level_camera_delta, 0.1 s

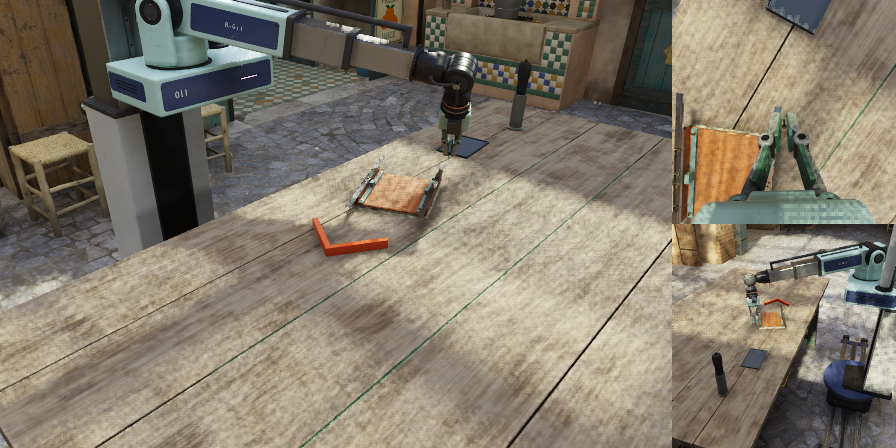R 284 524 1299, 6 92 38, 99 0 -16, 6. Base. Camera 610, 0 50 87, 100 0 0

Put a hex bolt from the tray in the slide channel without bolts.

R476501448478510504501 B500500500
